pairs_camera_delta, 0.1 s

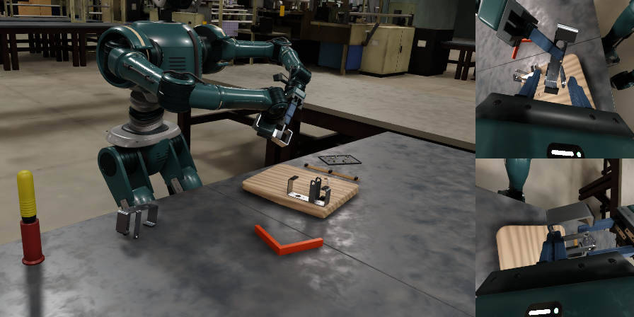R 94 -80 1478, -6 40 91, 36 -84 40, 3. L 144 -116 1518, -36 84 -40, -45 22 87, 54. Base. Camera 1353, 5 -94 -33

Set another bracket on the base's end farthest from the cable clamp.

R: position x=+0 y=-1 z=+0 rotation rx=+0.1 ry=+0.1 rz=-0.1 grip=-3 | L: position x=-2 y=+4 z=-2 rotation rx=+0.0 ry=-0.1 rz=-0.1 | base forward=+0 left=+0 turn_left=+0.0
